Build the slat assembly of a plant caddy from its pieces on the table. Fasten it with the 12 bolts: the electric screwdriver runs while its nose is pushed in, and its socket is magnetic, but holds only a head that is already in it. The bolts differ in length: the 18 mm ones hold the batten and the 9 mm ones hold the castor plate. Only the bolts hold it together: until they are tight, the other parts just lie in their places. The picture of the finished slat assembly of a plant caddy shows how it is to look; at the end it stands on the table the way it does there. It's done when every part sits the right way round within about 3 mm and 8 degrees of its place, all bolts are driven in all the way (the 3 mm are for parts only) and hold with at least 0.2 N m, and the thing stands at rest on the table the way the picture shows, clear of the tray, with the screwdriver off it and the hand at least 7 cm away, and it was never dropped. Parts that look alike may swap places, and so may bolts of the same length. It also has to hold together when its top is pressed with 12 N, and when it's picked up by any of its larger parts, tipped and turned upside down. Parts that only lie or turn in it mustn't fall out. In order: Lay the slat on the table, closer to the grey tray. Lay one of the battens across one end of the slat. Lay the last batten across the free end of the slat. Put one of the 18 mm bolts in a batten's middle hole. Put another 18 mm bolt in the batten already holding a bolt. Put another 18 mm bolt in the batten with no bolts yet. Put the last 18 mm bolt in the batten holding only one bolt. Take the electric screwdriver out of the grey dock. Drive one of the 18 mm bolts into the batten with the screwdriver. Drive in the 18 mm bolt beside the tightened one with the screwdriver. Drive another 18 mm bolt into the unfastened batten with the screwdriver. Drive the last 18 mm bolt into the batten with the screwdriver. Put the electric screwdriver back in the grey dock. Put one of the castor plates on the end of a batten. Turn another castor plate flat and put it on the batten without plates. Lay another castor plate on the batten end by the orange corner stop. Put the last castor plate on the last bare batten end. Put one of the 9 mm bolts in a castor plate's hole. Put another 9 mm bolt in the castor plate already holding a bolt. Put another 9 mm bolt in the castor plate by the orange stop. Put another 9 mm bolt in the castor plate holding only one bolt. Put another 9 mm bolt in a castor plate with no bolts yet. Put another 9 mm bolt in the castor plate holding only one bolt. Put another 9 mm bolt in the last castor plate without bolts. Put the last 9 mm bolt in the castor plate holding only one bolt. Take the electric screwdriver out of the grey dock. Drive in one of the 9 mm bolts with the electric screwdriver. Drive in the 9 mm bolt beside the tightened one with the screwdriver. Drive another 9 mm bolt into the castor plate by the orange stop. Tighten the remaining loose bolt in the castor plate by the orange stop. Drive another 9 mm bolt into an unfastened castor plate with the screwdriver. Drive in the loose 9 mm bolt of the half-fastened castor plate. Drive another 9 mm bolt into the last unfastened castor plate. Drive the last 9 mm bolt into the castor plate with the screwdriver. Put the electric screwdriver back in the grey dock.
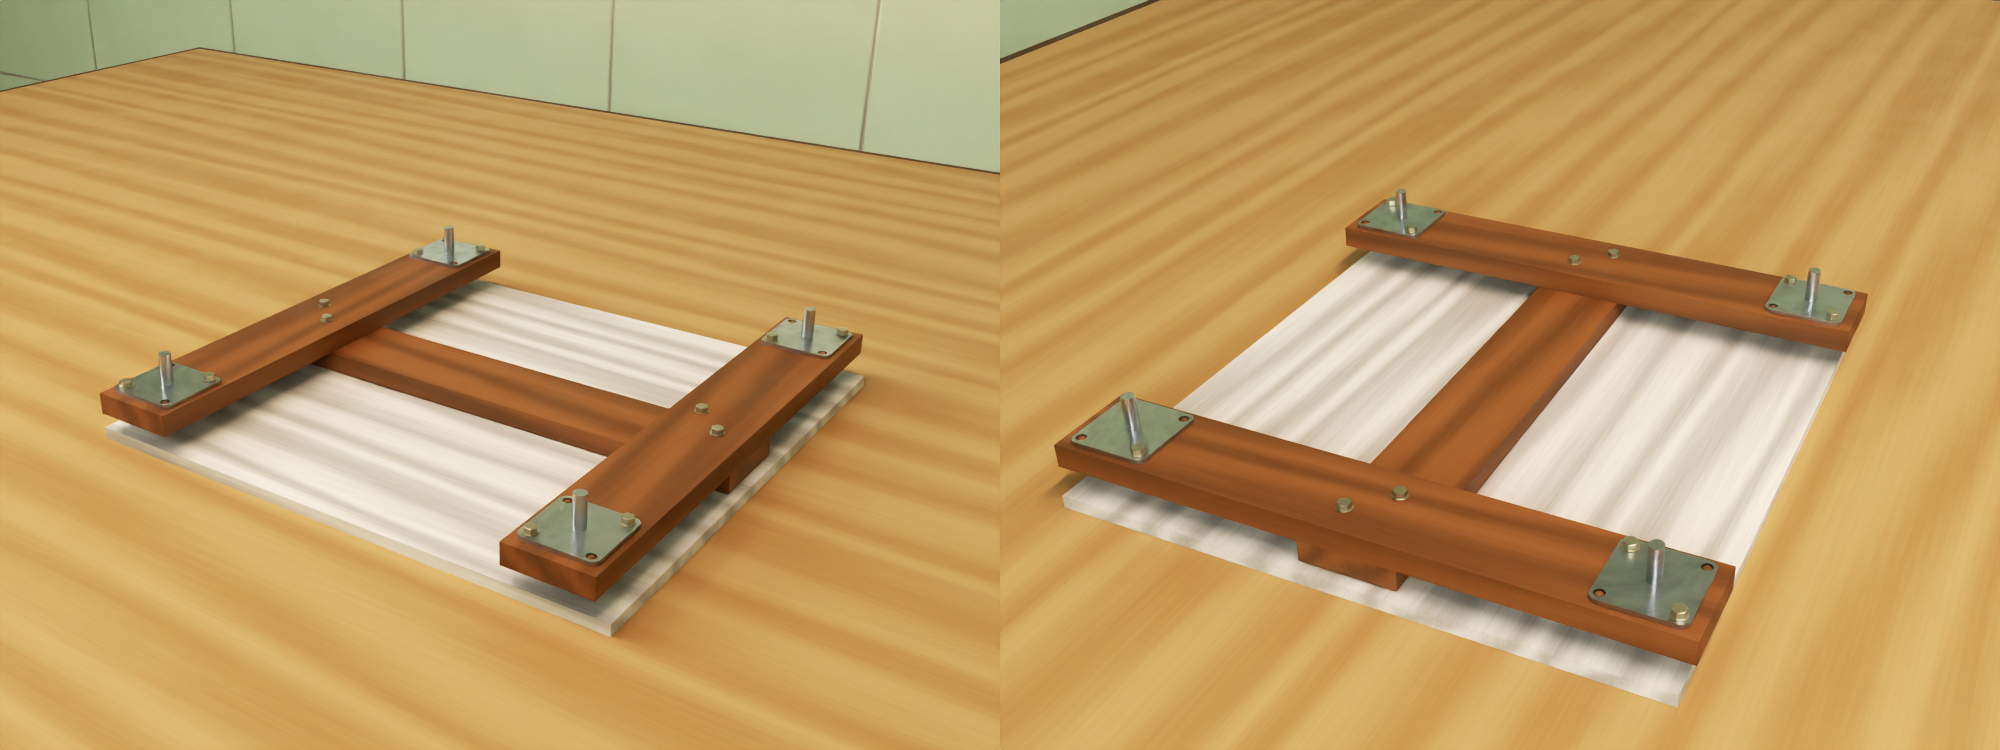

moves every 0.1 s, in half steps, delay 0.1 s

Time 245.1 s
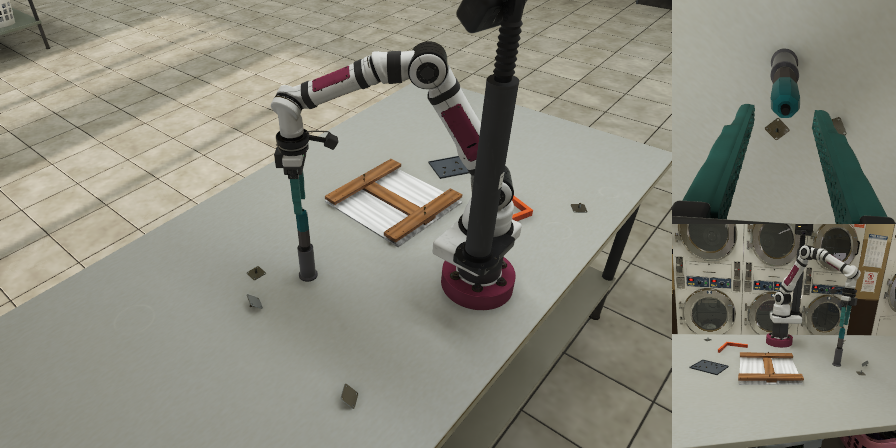C539 R471693504500600500495500400046

R501574498500486500500
R501582498
R499584497
R498576499
R500564500
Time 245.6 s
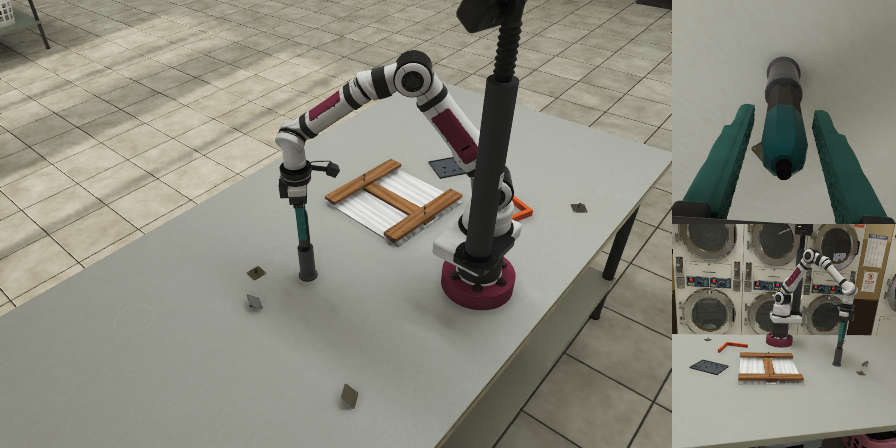C539 R471713504500600500503500400046

R502542501
R502522501
hold
R500502500
hold
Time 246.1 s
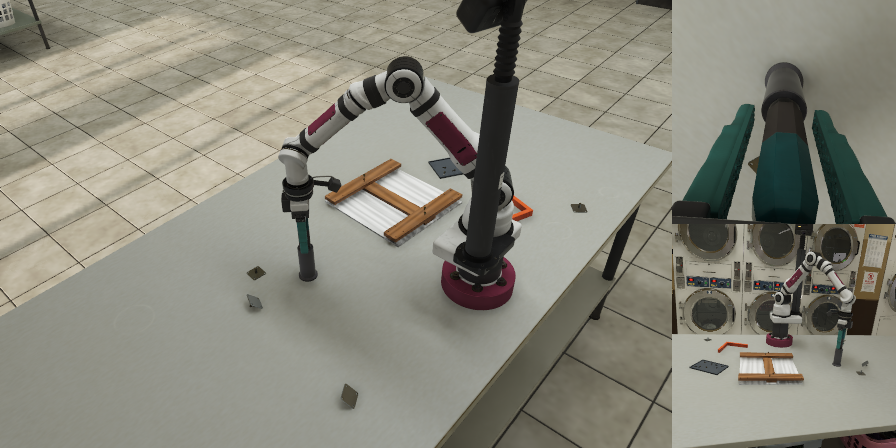C539 R471721504500600500503500400046

R500500500500498500460
R500500500500498500460
R500500500500500500460
R500500500500500500466
hold
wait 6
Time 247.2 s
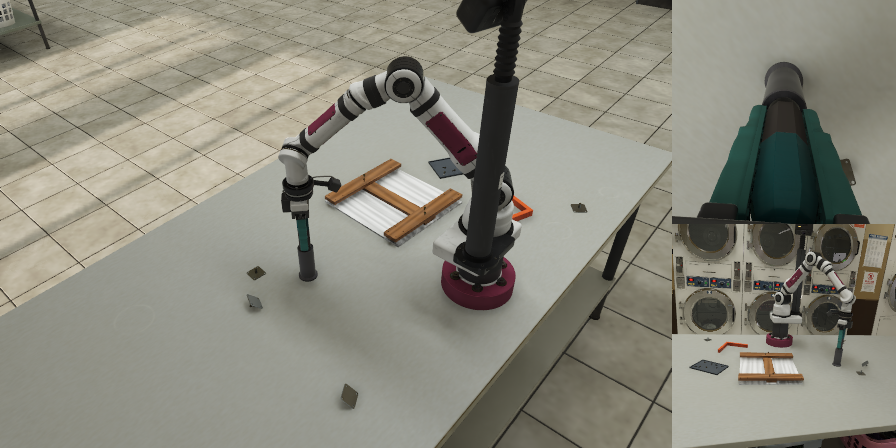C539 R471721504500600500504500400027

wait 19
R499496502
R499490502
R499472502
R498448499
R498422499
R498404499
